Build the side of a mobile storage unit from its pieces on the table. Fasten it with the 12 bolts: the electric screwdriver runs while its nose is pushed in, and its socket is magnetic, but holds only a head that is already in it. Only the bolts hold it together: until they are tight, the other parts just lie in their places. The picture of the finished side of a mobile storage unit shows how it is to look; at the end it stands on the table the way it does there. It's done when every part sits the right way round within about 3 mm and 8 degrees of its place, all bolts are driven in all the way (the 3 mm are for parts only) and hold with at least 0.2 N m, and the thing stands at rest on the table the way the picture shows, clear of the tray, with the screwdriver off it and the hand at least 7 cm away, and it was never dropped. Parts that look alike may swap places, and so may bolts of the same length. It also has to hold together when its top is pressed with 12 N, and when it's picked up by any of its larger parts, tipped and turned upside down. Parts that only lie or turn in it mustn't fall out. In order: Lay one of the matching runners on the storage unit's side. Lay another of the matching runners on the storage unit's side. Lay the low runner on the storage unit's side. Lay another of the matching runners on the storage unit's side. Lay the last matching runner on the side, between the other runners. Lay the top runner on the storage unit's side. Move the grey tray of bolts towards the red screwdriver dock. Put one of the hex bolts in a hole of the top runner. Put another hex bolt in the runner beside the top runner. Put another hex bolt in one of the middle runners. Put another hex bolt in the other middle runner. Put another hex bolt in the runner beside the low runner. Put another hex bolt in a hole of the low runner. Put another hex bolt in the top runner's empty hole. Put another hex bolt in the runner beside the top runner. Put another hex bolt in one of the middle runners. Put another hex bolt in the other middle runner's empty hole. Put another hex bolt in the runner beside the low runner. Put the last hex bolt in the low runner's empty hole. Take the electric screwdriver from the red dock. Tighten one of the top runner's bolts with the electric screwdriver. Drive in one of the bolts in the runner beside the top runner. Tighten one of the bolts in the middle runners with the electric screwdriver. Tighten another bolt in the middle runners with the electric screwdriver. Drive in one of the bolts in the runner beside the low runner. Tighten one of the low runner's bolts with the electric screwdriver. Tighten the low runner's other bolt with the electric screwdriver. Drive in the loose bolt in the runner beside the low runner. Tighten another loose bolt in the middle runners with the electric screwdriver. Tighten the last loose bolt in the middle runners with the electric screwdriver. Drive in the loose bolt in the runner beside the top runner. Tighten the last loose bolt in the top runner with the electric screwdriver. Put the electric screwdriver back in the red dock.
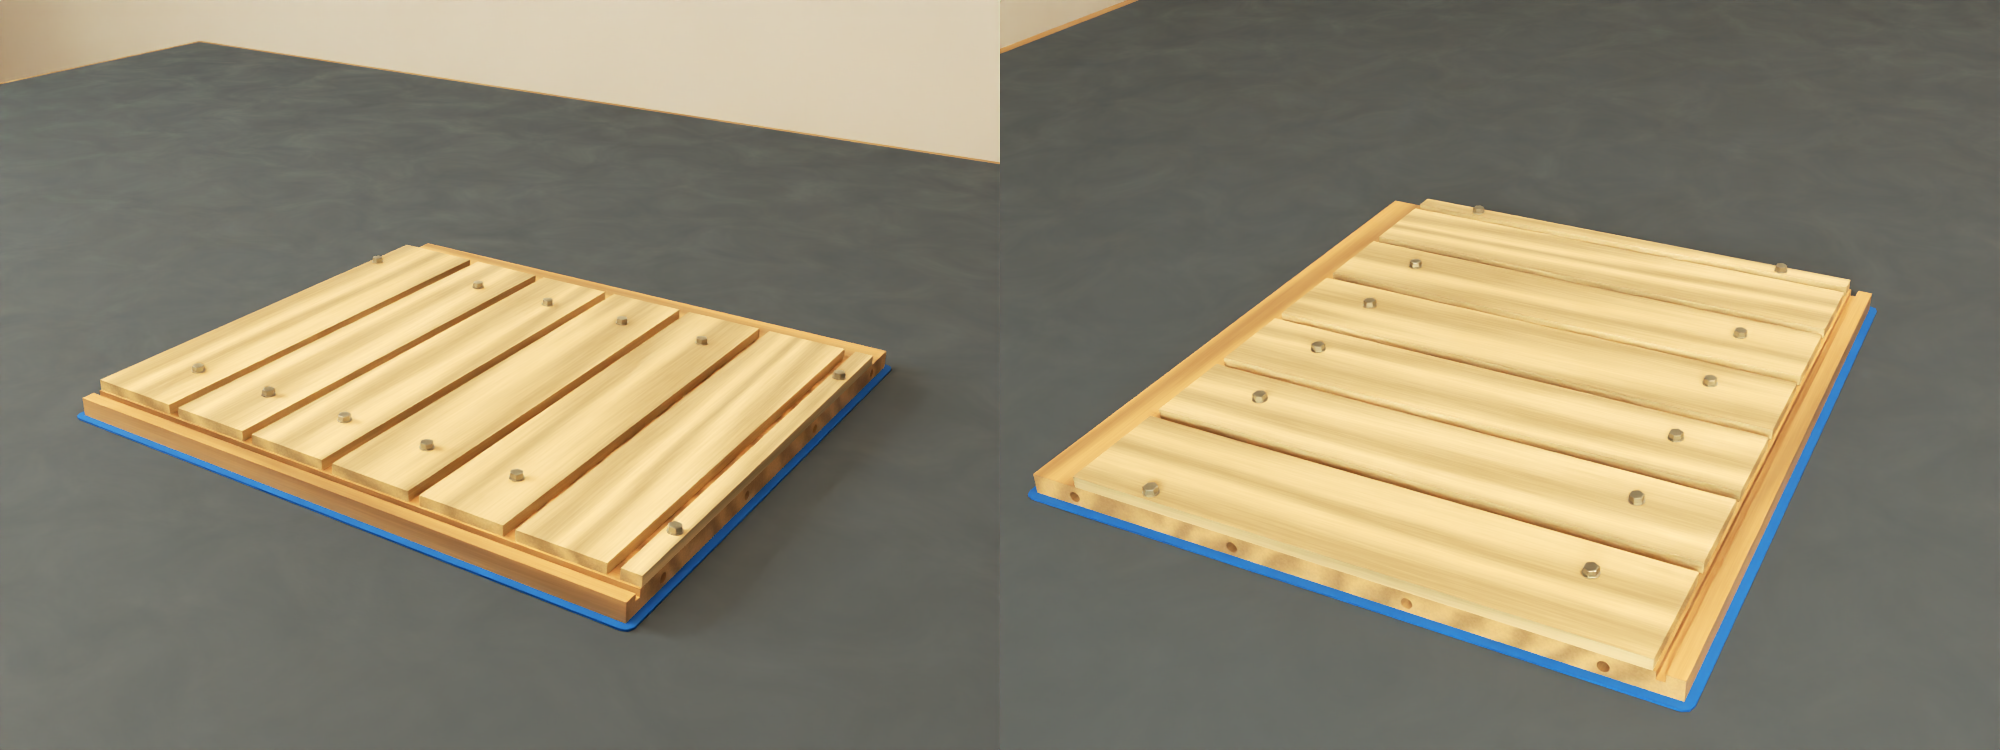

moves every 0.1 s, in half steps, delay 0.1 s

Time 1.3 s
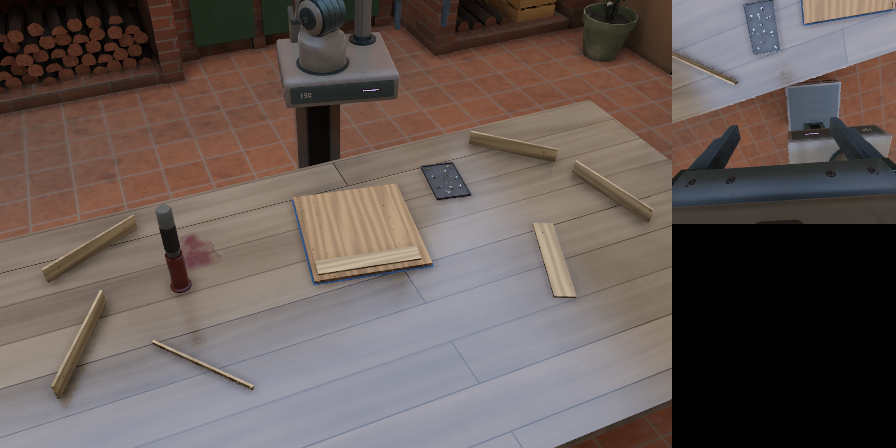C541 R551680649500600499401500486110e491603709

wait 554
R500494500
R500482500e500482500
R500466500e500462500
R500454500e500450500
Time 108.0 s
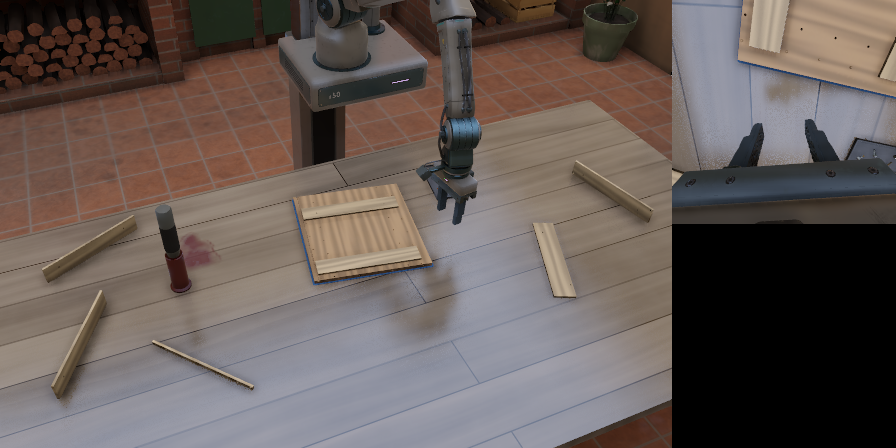C541 R574753546498600499447500585050e563629600

R489498495500502500500 B549502537
R481498489500504500500 B539501530
R478500487500506500500 B528501522
R470498484500508500500 B516501512
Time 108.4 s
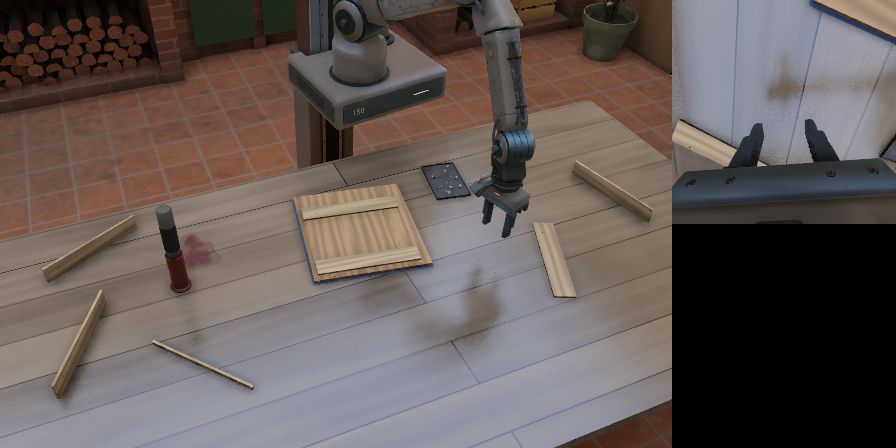C541 R594754535498600498440500580050e576629589

R465498480500508500500
R465498480500508500500
R473498486
R485500490500502500500
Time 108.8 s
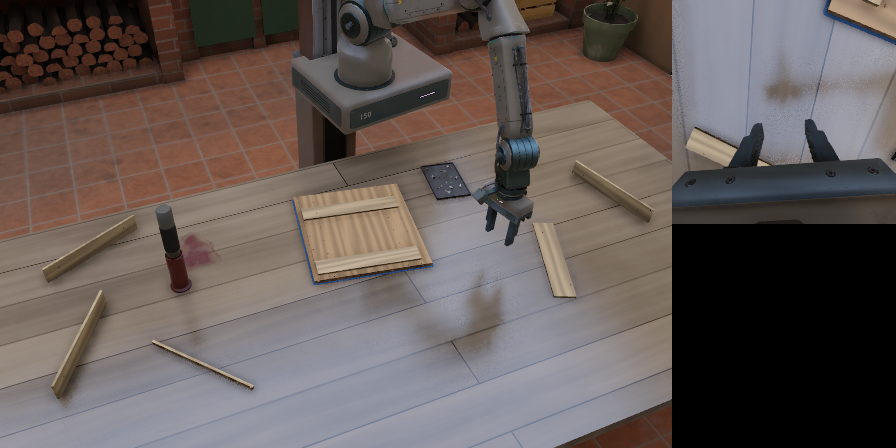C541 R590753530498600499444500583050e575629586

hold
hold
hold
hold
hold
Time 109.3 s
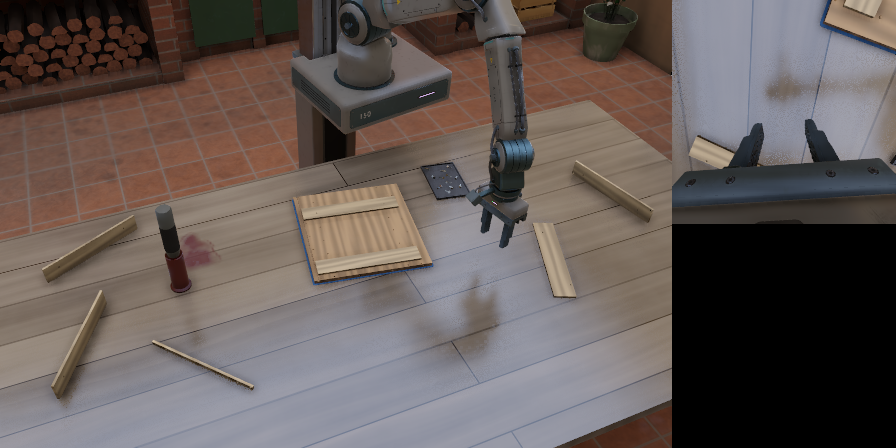C541 R589753529498600499444500583050e574629585

hold
B500500500
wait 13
R503500502500498500500
R510500507500496500500
R523498516500488500500
R542496531500478500500
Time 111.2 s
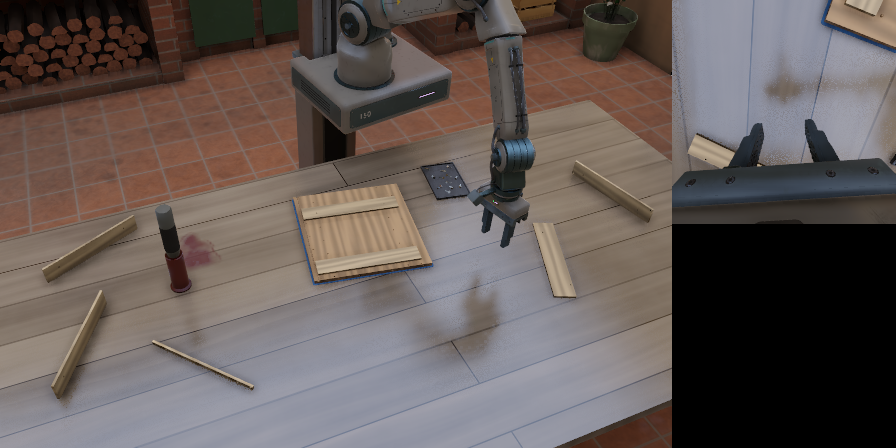C541 R591753530498600499442500582050e575629586

R560496544500468500500
R574498554500462500500
R583498560500460500487
R585498559500460500500
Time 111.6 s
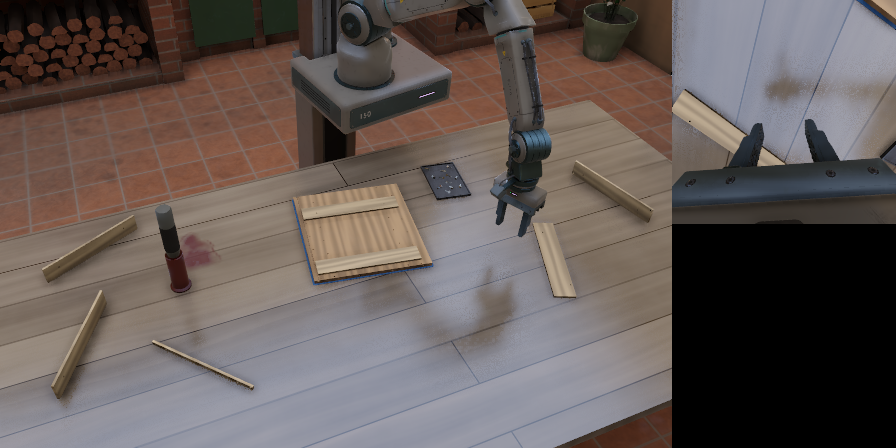C541 R604753540499600498424500565045e581628593

R585498559500458500489
R582500557500458500500
R581502559500458500491
R581504562501458498500
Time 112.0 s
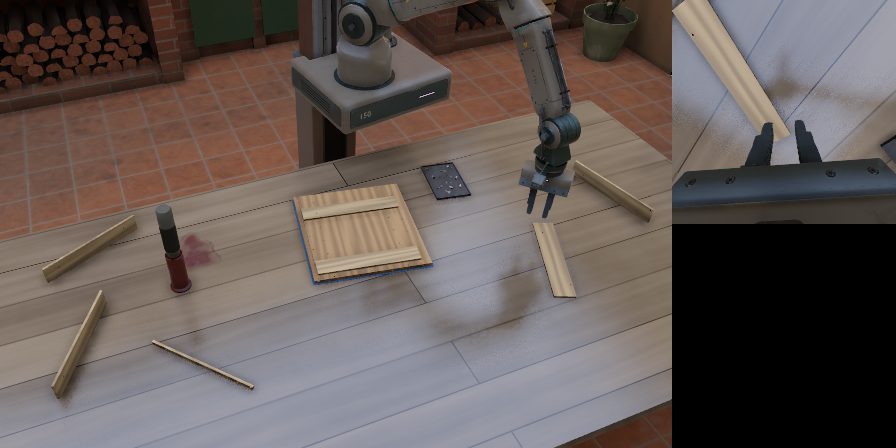C541 R623753553499600498407500538017e588629601

R581506562501460498500
R580504560500460500500
R580502560500458500500
R579502562500458500500
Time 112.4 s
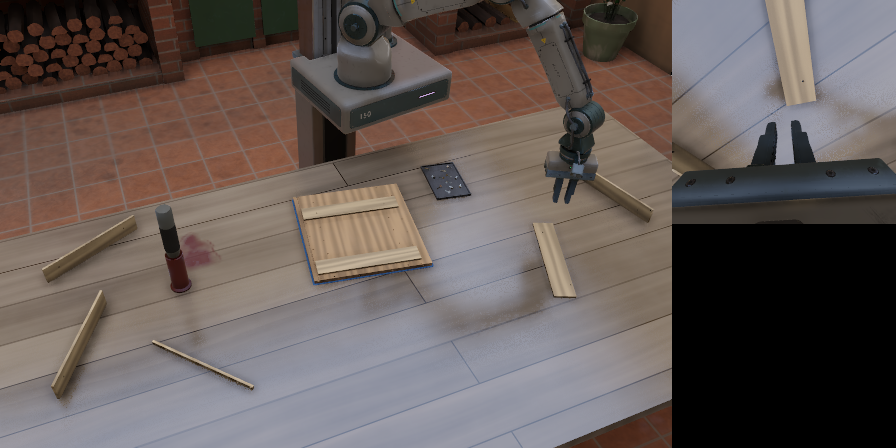C541 R640754566500600498400500507017e594634607

R580500560500458500500
R584500561500458500500
R586500558500458500500
R585500557501460498500
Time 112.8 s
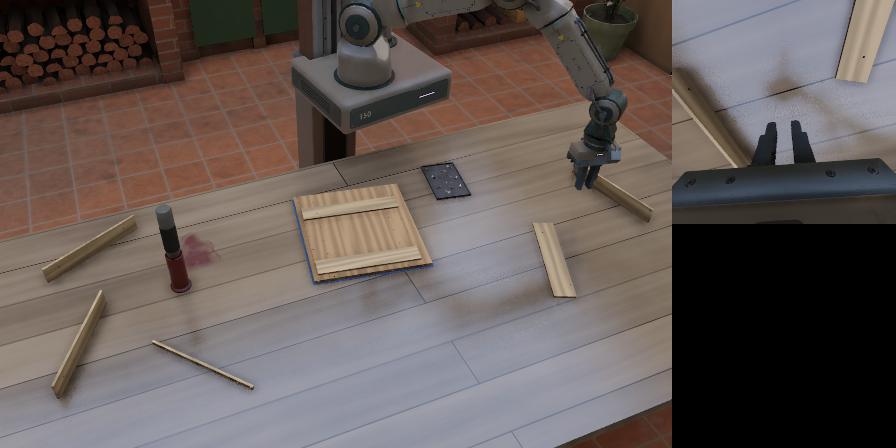C541 R658754579500600498403499475017e600641614

R577500551501462498500
R567504544500466500500
R552508534500474500500
R531512522500486500500
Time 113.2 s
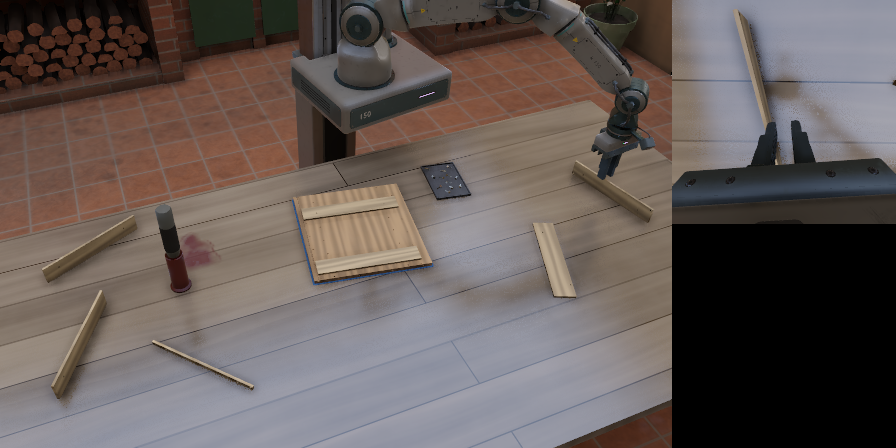C541 R674754589500600498414499450017e605652618

R513510509500494500500
R506504502
hold
hold
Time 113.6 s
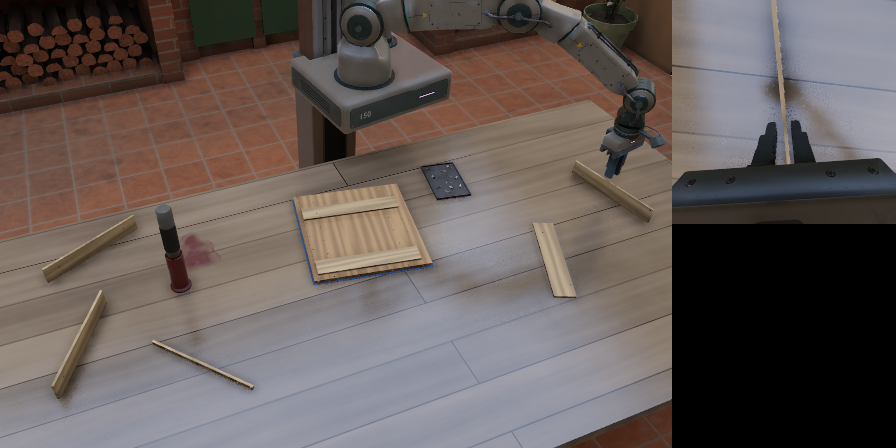C541 R678756591500600498416499446017e606655619

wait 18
R500500500
hold
hold
hold
hold
hold
hold
R500502500
R498510499
R498520499
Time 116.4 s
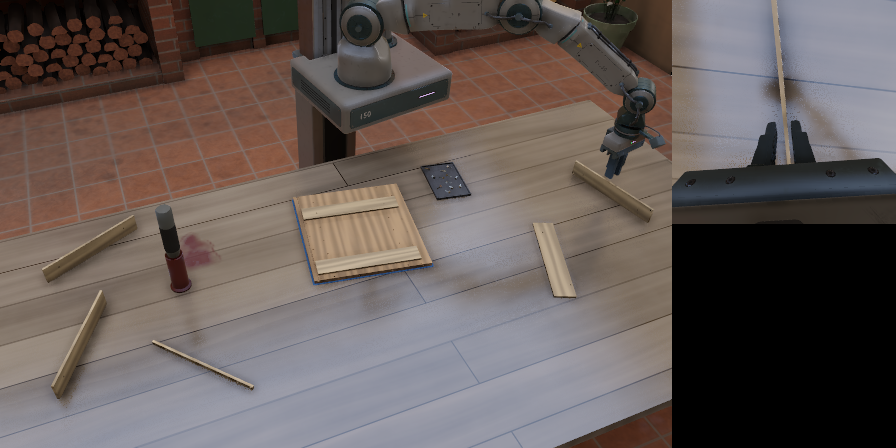C541 R678756591500600498416499446017e606655618

R500530497501500498500
R501538498
R500542497
R501538498501500498500
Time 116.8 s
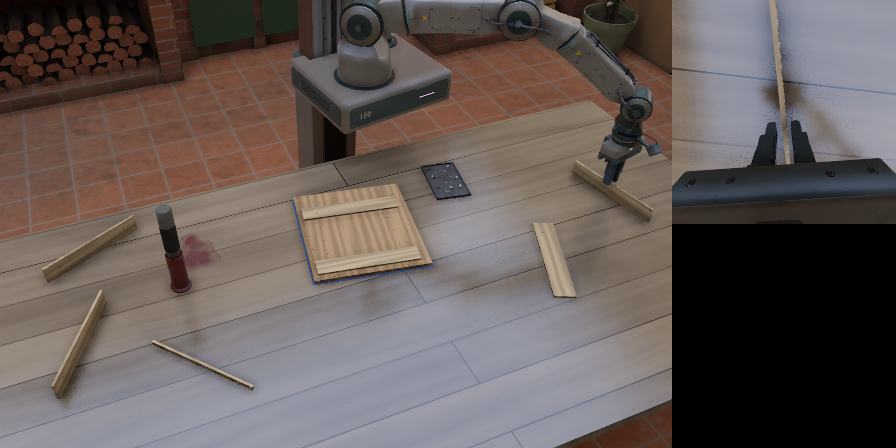C541 R677764591501600499416500446017e607661617

R501532498505500493500
R498524496509500487500
R495514497514500476500
R495504497517500473500
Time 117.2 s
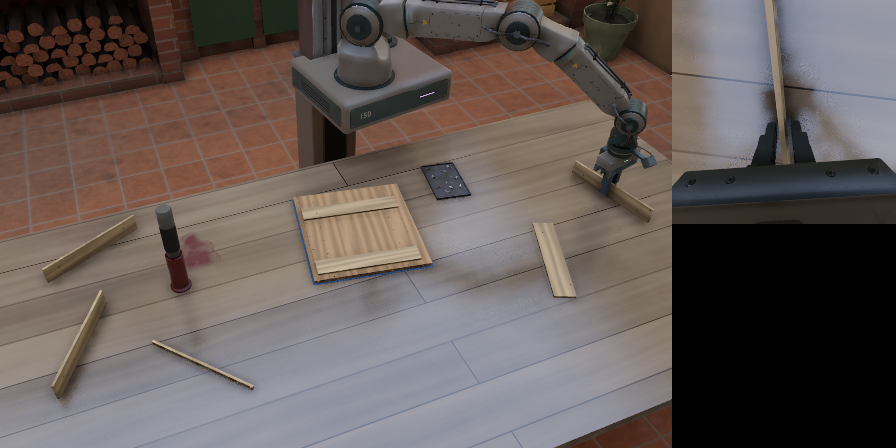C541 R677770591508600504416509446017e605661612

R495498497516500477500
R497500498510500485500
hold
R497500500497500505507
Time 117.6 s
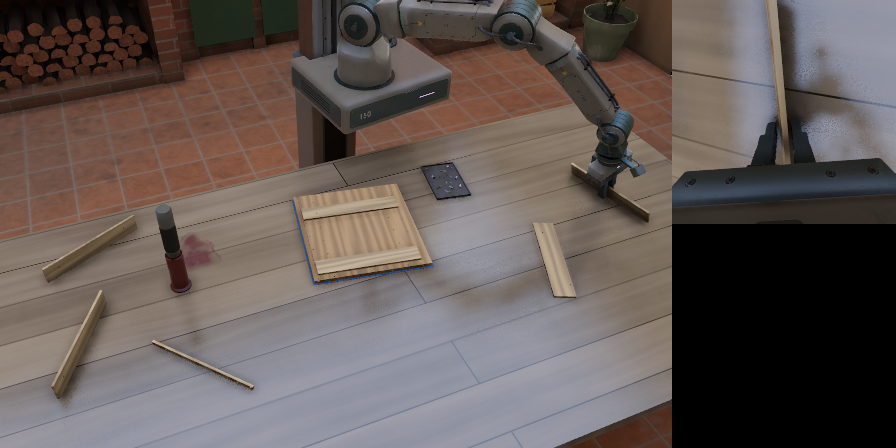C541 R677771590522597513419526448017e601657604

R496502499490500515500
R494504498486500524509
R494504498483500527500
R495502497484500523505
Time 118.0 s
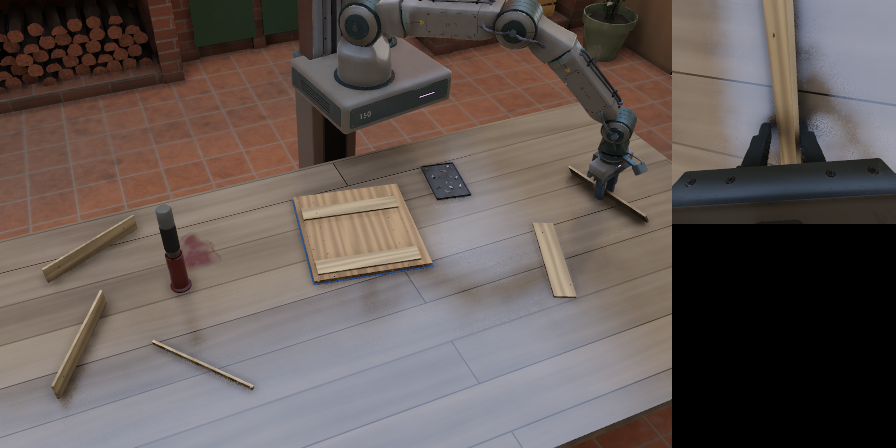C541 R676771589510599505416511446032e605662613

R495500497491500513500
R495500497495500507504
R495500497
R497500498500500500504
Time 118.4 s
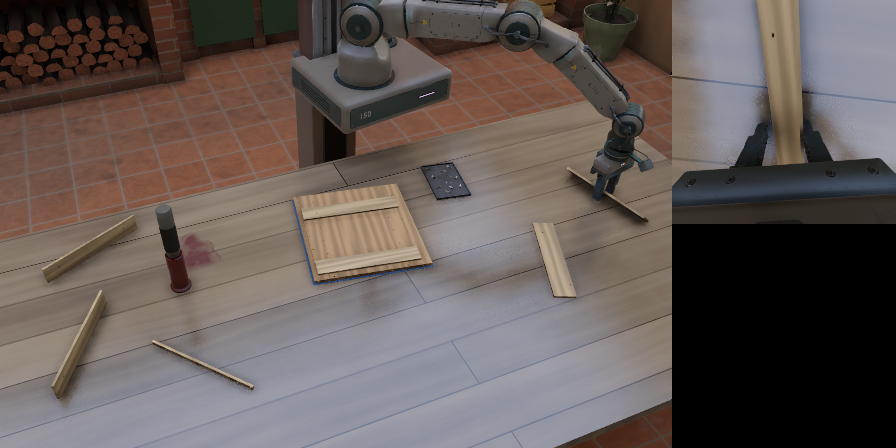C541 R675771589500600499416500446041e607664616

R497498498
R496500499500500500507
R498502499
hold
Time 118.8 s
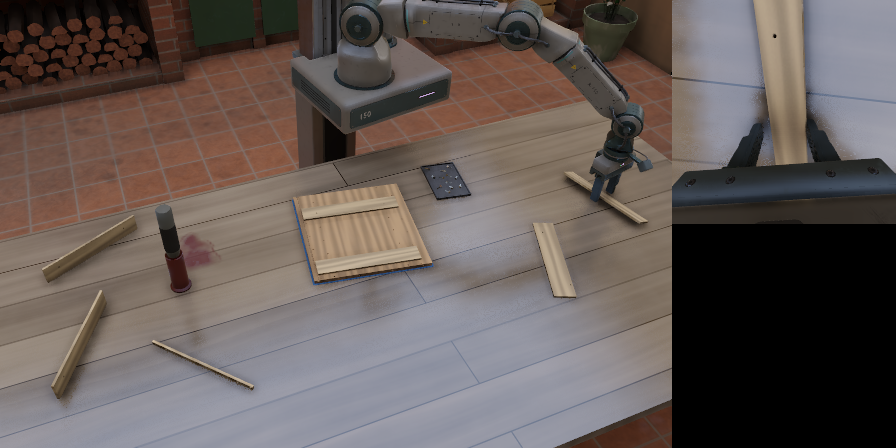C541 R674771588500600499416500446052e607664616

R500502500
hold
hold
R500500500
